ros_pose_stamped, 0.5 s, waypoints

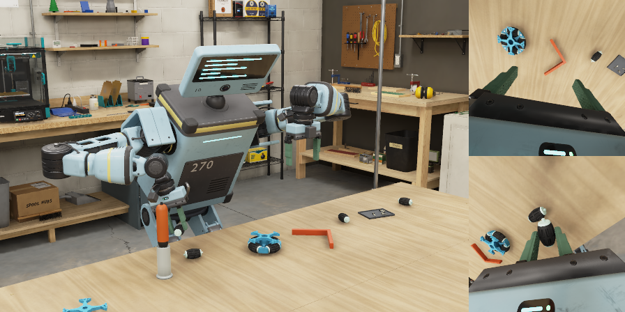R 353 -304 94, 21 21 -96, -64 -71 -30, 32. L 489 96 280, 0 0 -100, 0 100 0, 110. Base. Camera 1825 -1174 707, -78 58 -22, 60 80 -1
right_pose: {position: {x: 0.3526, y: -0.3038, z: 0.0941}, orientation: {x: -0.923, y: 0.356, z: -0.059, w: 0.137}}
right_gripper: {position: 0.0316}
left_pose: {position: {x: 0.4892, y: 0.0962, z: 0.2797}, orientation: {x: 0.000, y: -1.000, z: 0.000, w: 0.002}}
left_gripper: {position: 0.1100}
base: {forward: 0.0000, left: 0.0000, turn_left: 0.000}

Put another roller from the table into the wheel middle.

right_pose: {position: {x: 0.4325, y: -0.1364, z: 0.0934}, orientation: {x: -0.933, y: 0.338, z: -0.045, w: 0.110}}
right_gripper: {position: 0.0000}
left_pose: {position: {x: 0.4892, y: 0.0964, z: 0.2795}, orientation: {x: 0.000, y: -1.000, z: 0.000, w: 0.002}}
